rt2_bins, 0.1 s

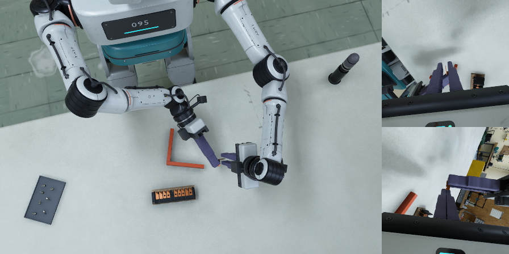R 527 141 96, 81 36 -46, 39 26 88, 0. L 524 179 100, -38 -27 -88, 92 -13 -36, 14. Base. Camera 727 7 1278, -27 7 -96, 22 97 1

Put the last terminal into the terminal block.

0 128 128 128 128 128 128 255 129 128 130 128 128 128 227 128 128 128
